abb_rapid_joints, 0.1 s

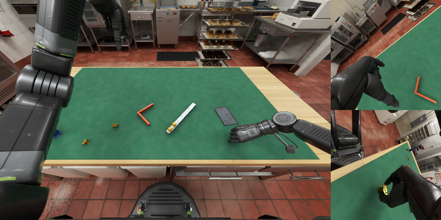R joints 48 81 -68 96 130 -61 -121, 369 -361 40, 30 17 -94, -32 95 7, 11, tips 15 28 124, 15 63 125, 7 45 63, -10 43 56, -22 42 51. L joints 95 18 -36 77 43 -113 31, 582 162 449, 0 0 -100, -100 0 0, 70, tips 15 11 123, 15 -104 124, 6 -44 75, -10 -40 66, -22 -39 60. Torso joints 268. Base. Head 0 46. Camera 103 -2 595, 65 0 -76, 0 -100 0
T_ROB_R: MoveAbsJ [47.9,80.6,-67.9,95.8,129.7,-60.8,-121.4], vmax, fine, tool0;
T_ROB_R: g_MoveTo 10.5;
T_ROB_R: Set_thumb [15.3,28.5,124.3];
T_ROB_R: Set_index [15.2,63.1,125.4];
T_ROB_R: Set_middle [6.9,44.8,63.1];
T_ROB_R: Set_ring [-9.9,42.6,55.7];
T_ROB_R: Set_little [-21.7,41.6,50.9];
T_ROB_L: MoveAbsJ [94.5,18.2,-36.3,76.9,43.2,-113.5,31.3], vmax, fine, tool0;
T_ROB_L: g_MoveTo 70.2;
T_ROB_L: Set_thumb [15.3,11.1,123.4];
T_ROB_L: Set_index [15.3,-104.5,124.1];
T_ROB_L: Set_middle [6.0,-43.8,74.7];
T_ROB_L: Set_ring [-9.7,-40.5,65.9];
T_ROB_L: Set_little [-21.6,-38.7,59.8];
Set_torso [268.1];
Set_base [0.0,0.0,0.0];
Set_head [0.0,45.7];

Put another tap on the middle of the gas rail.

T_ROB_R: MoveAbsJ [51.5,79.0,-66.3,96.3,128.6,-65.2,-110.0], vmax, fine, tool0;
T_ROB_R: g_MoveTo 0.0;
T_ROB_R: Set_thumb [15.9,37.8,121.5];
T_ROB_R: Set_index [17.0,53.8,122.7];
T_ROB_R: Set_middle [6.8,45.0,63.1];
T_ROB_R: Set_ring [-10.4,42.1,56.1];
T_ROB_R: Set_little [-21.2,41.1,51.3];
T_ROB_L: MoveAbsJ [94.5,18.2,-36.4,76.8,43.1,-113.4,31.2], vmax, fine, tool0;
T_ROB_L: g_MoveTo 70.3;
T_ROB_L: Set_thumb [15.0,12.0,123.1];
T_ROB_L: Set_index [15.3,-104.7,124.4];
T_ROB_L: Set_middle [6.1,-43.8,74.6];
T_ROB_L: Set_ring [-9.8,-40.6,65.8];
T_ROB_L: Set_little [-21.5,-38.7,59.7];
